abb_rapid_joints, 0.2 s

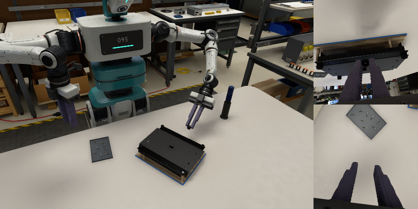R joints 113 68 -104 120 -79 93 -66, 378 -302 260, 0 -1 -100, 89 46 0, 34. L joints 34 79 -67 111 -58 25 -68, 425 233 91, 38 -68 -63, 87 49 0, 16. Torso joints 389. Base. Camera 1088 -300 782, -73 38 -57, 44 90 2
T_ROB_R: MoveAbsJ [113.1,67.9,-103.7,119.9,-78.9,92.5,-65.8], vmax, fine, tool0;
T_ROB_R: g_MoveTo 34.5;
T_ROB_L: MoveAbsJ [33.6,79.5,-67.1,110.8,-57.8,24.9,-68.3], vmax, fine, tool0;
T_ROB_L: g_MoveTo 15.6;
Set_torso [388.9];
Set_base [0.0,0.0,0.0];

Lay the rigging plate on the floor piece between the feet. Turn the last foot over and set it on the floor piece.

T_ROB_R: MoveAbsJ [113.1,67.9,-103.7,120.0,-78.9,92.5,-65.8], vmax, fine, tool0;
T_ROB_L: MoveAbsJ [44.9,76.3,-71.6,113.4,-82.8,33.2,-39.5], vmax, fine, tool0;
T_ROB_L: g_MoveTo 0.0;
Set_base [-0.1,0.0,0.0];
